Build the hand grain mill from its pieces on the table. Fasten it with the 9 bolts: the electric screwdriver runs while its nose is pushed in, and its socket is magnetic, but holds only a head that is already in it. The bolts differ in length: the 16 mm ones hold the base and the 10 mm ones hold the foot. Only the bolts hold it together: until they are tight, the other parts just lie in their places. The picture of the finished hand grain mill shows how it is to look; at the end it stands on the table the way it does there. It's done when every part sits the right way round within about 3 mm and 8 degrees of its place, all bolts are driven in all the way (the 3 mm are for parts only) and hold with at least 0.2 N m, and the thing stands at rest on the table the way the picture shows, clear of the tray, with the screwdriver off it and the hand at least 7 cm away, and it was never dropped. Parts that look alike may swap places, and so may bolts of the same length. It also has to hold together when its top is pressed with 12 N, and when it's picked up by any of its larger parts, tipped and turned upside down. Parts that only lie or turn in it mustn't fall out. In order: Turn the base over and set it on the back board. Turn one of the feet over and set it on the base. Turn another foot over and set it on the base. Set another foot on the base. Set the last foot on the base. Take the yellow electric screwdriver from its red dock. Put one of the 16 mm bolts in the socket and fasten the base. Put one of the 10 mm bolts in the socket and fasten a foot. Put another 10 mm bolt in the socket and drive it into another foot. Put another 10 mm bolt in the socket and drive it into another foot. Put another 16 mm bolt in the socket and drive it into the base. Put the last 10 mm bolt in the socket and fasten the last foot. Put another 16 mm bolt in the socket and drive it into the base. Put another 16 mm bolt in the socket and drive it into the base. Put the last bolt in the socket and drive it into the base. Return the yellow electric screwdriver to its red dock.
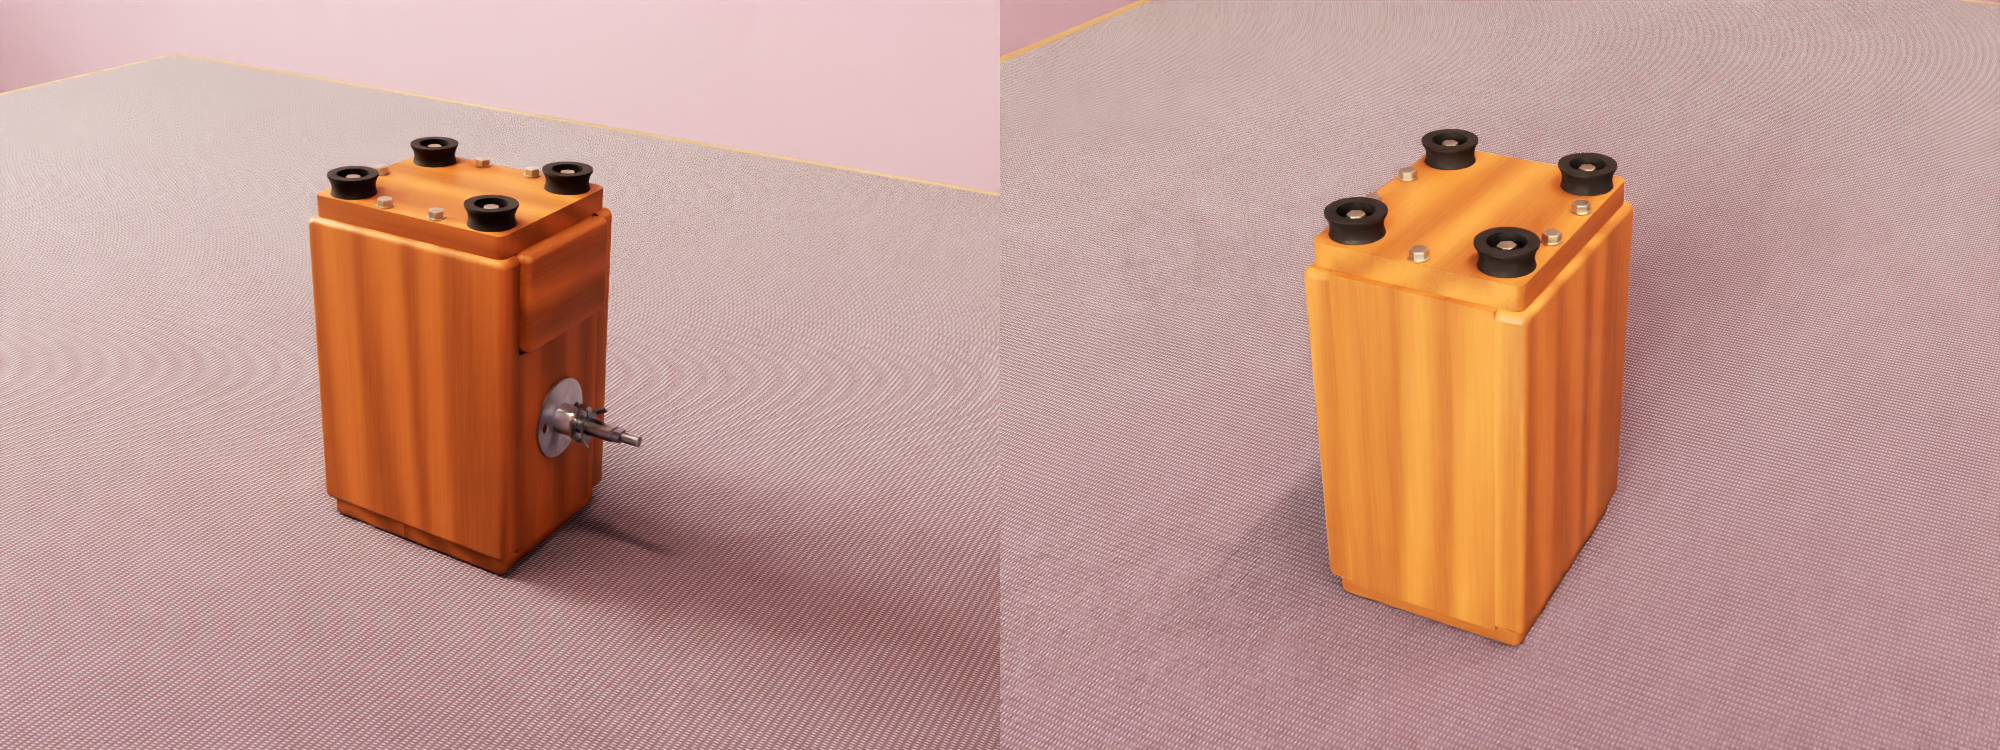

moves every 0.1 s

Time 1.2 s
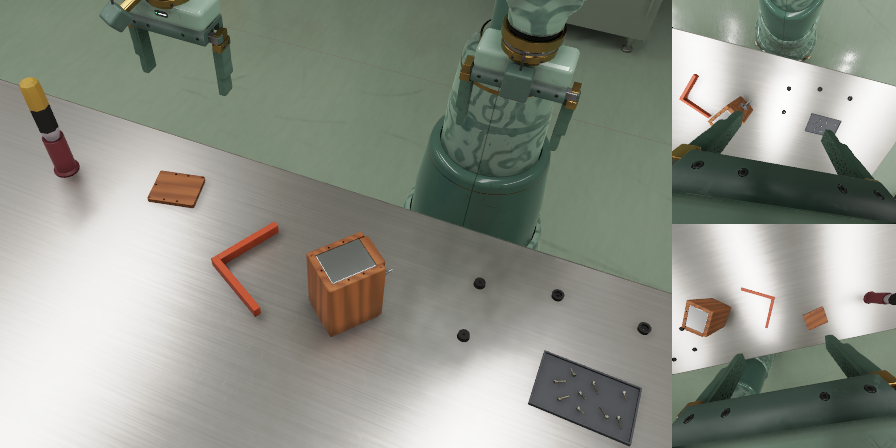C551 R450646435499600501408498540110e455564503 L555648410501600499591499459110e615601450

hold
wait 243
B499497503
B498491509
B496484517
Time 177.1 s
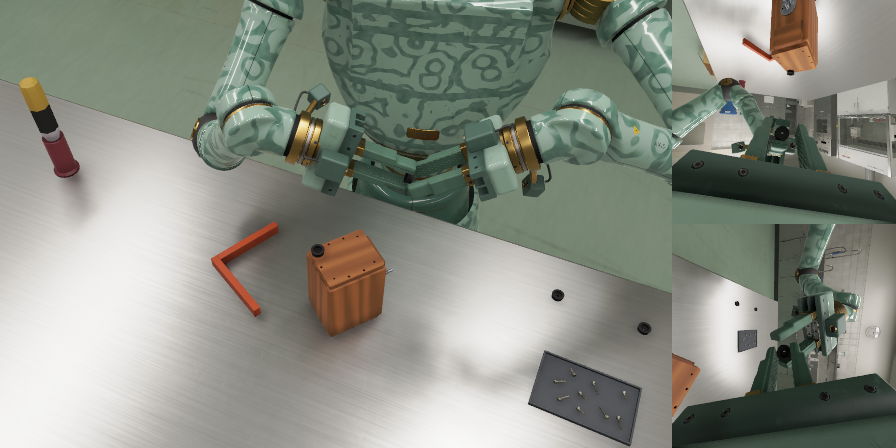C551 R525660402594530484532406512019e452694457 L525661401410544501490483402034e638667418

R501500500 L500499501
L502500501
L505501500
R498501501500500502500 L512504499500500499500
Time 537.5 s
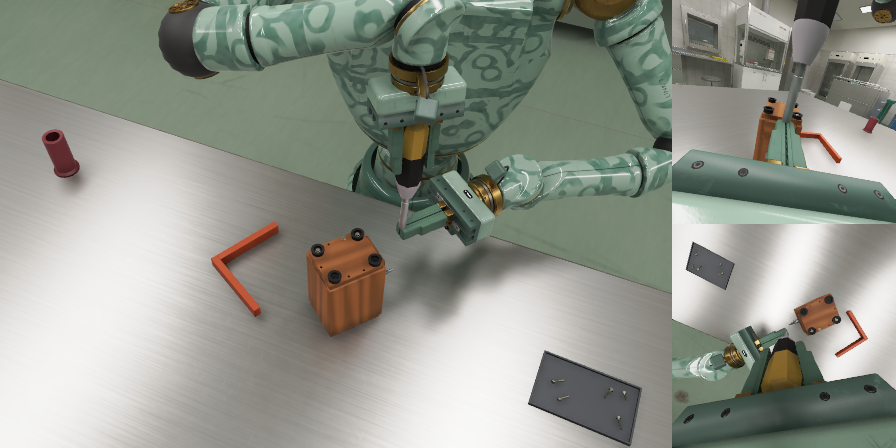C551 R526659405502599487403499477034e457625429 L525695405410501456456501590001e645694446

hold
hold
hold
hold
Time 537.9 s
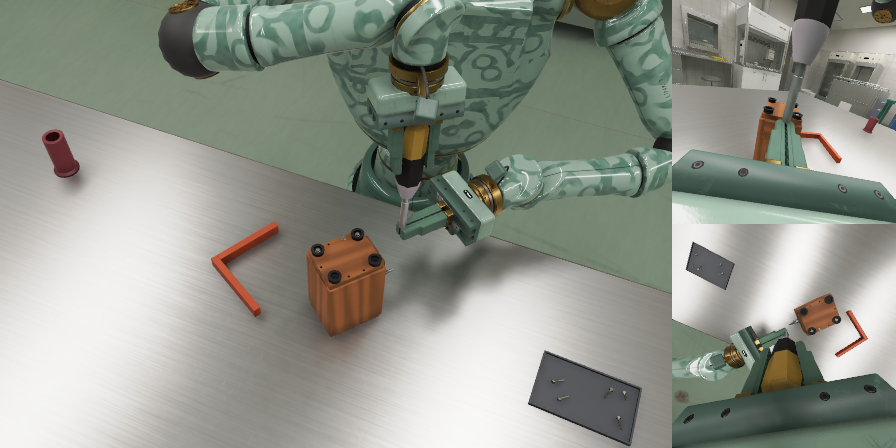C551 R526659405502599487403499477034e457625429 L525695405410501456456501590002e645694446

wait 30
L500500500500500500514
L500500500500500500509
hold
hold
hold
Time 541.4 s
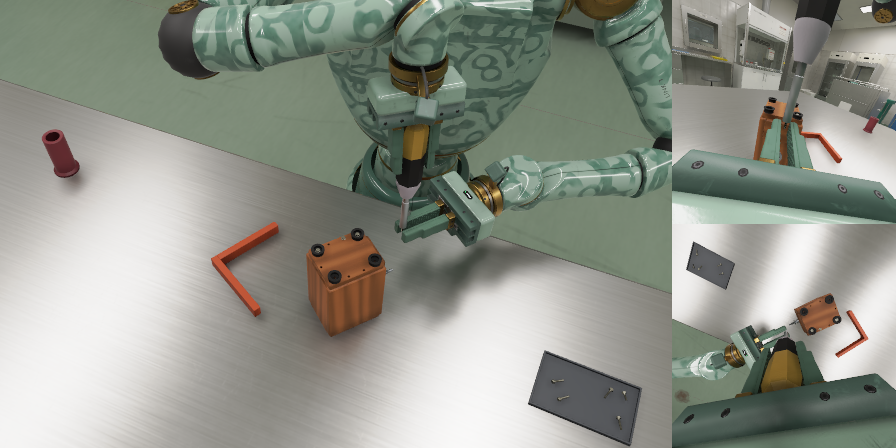C551 R526659405502599487403499477034e456625429 L525695405410501456456501590011e644694446

R499497500
R498496499
R494494495
R489493489
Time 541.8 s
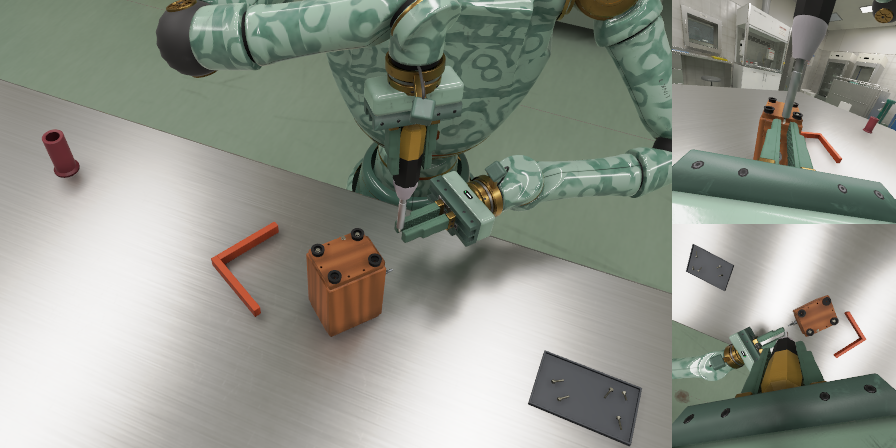C551 R524658403502599487403499477034e456625429 L525695405410501456456501590011e644694446

R483493484 L499499501
R479494480 L499497500500500499489
R477496479 L495493498502500497500
R477497478e492509502 L491491496503499495500
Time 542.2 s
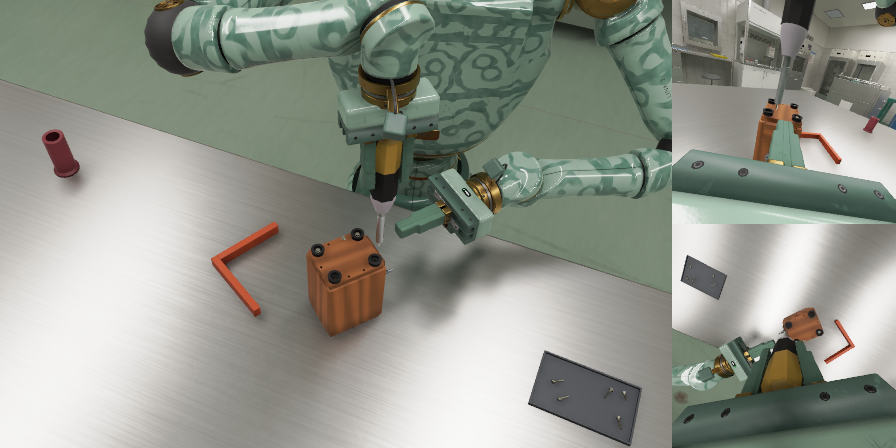C551 R515657395502599488403499477034e452626431 L523693404410504456456500590000e644692442

R476499479 L485491493504499492500
R476500480 L480494490504500491500
R475500481 L478497489505500490500
R476500483 L478501490505500490500
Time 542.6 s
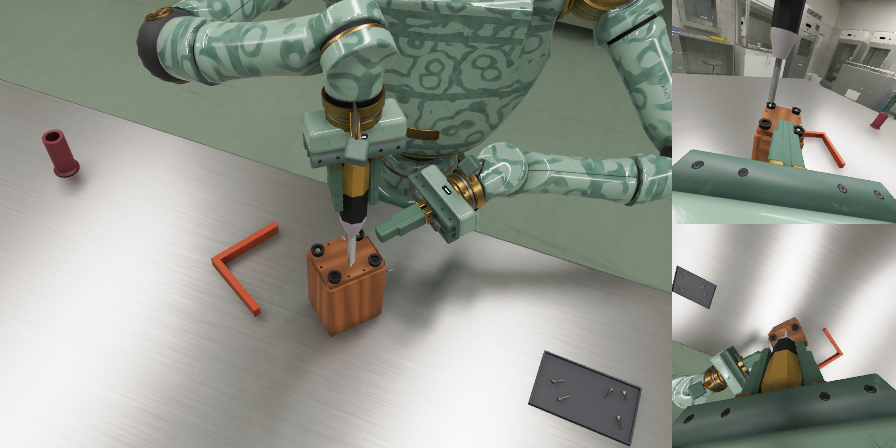C551 R505657386502599488403499477034e448629432 L515691400412518456455500590000e637684428

R481500487 L481504491504500491500
R488499492 L486506493503500494500
R494499497 L492507496502500496500
L497508499
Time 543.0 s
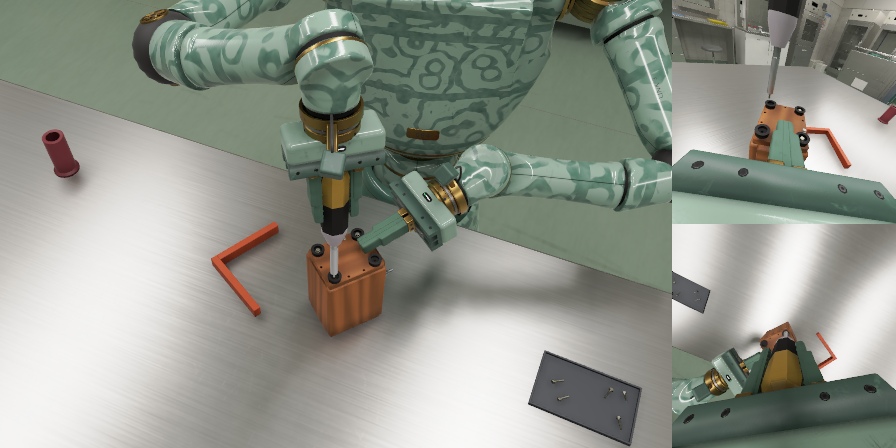C551 R500658383502599488403499477034e447631433 L510694398414526457456501590000e629679421

L499508501
L501511501
L501514501
L501515501
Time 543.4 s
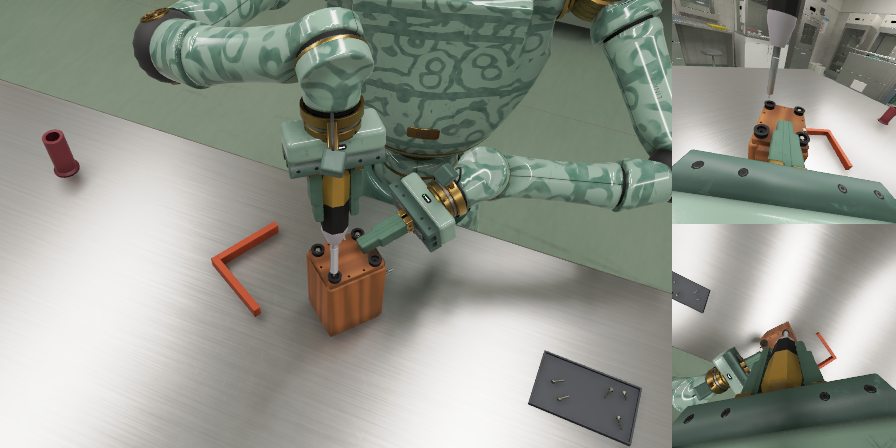C551 R500658384502599487403499477034e446631433 L509694398413523457456502590000e629681422

L501516501
hold
hold
hold
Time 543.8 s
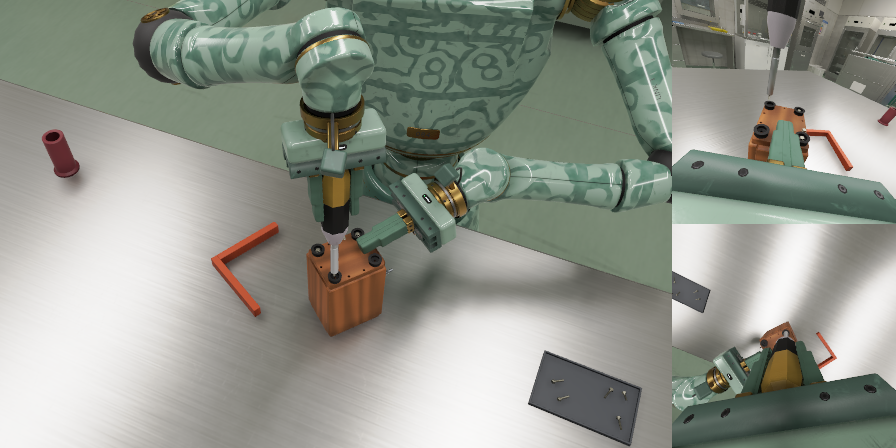C551 R501658384502599487403499477034e446631433 L509694398413522456456502590000e629682422

hold
hold
hold
hold
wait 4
